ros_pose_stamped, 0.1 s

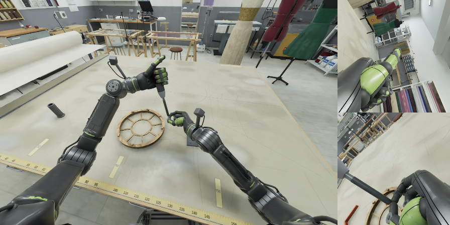R 471 6 963, 32 91 -27, 90 -38 -19, 0, tips 18 41 106, 20 53 107, 7 45 62, -10 43 56, -22 42 51. L 513 -4 1173, -36 -87 34, -89 43 16, 0, tips 65 -95 79, 23 -33 64, 5 -31 65, -11 -30 65, -29 -45 75. Base. Head 0 45. Camera 104 0 1365, 70 0 -71, 0 -100 0
right_pose: {position: {x: 0.4707, y: 0.0060, z: 0.9626}, orientation: {x: -0.694, y: -0.391, z: -0.457, w: 0.396}}
right_gripper: {position: 0.0000}
right_thumb: {thumb_x: 0.0184, thumb_y: 0.0408, thumb_z: 0.1059}
right_index: {index_x: 0.0196, index_y: 0.0532, index_z: 0.1074}
right_middle: {middle_x: 0.0067, middle_y: 0.0448, middle_z: 0.0624}
right_ring: {ring_x: -0.0103, ring_y: 0.0426, ring_z: 0.0562}
right_little: {little_x: -0.0218, little_y: 0.0418, little_z: 0.0512}
left_pose: {position: {x: 0.5127, y: -0.0042, z: 1.1735}, orientation: {x: 0.358, y: -0.450, z: 0.393, w: 0.718}}
left_gripper: {position: 0.0000}
left_thumb: {thumb_x: 0.0650, thumb_y: -0.0954, thumb_z: 0.0794}
left_index: {index_x: 0.0226, index_y: -0.0329, index_z: 0.0643}
left_middle: {middle_x: 0.0049, middle_y: -0.0306, middle_z: 0.0647}
left_ring: {ring_x: -0.0111, ring_y: -0.0300, ring_z: 0.0650}
left_little: {little_x: -0.0285, little_y: -0.0446, little_z: 0.0754}
base: {forward: 0.0000, left: 0.0000, turn_left: 0.000}
head: {pan: 0.001, tilt: 0.787}

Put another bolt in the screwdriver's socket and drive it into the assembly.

right_pose: {position: {x: 0.4716, y: 0.0056, z: 0.9631}, orientation: {x: -0.694, y: -0.391, z: -0.457, w: 0.396}}
right_thumb: {thumb_x: 0.0182, thumb_y: 0.0457, thumb_z: 0.1039}
right_index: {index_x: 0.0204, index_y: 0.0478, index_z: 0.1037}
right_middle: {middle_x: 0.0067, middle_y: 0.0448, middle_z: 0.0623}
right_ring: {ring_x: -0.0105, ring_y: 0.0429, ring_z: 0.0560}
right_little: {little_x: -0.0213, little_y: 0.0418, little_z: 0.0512}
left_pose: {position: {x: 0.5129, y: -0.0042, z: 1.1740}, orientation: {x: 0.358, y: -0.450, z: 0.394, w: 0.717}}
left_thumb: {thumb_x: 0.0642, thumb_y: -0.0962, thumb_z: 0.0792}
left_index: {index_x: 0.0224, index_y: -0.0359, index_z: 0.0607}
left_middle: {middle_x: 0.0049, middle_y: -0.0348, middle_z: 0.0582}
left_ring: {ring_x: -0.0114, ring_y: -0.0332, ring_z: 0.0594}
left_little: {little_x: -0.0288, little_y: -0.0450, little_z: 0.0740}
base: {forward: 0.0001, left: 0.0000, turn_left: 0.000}
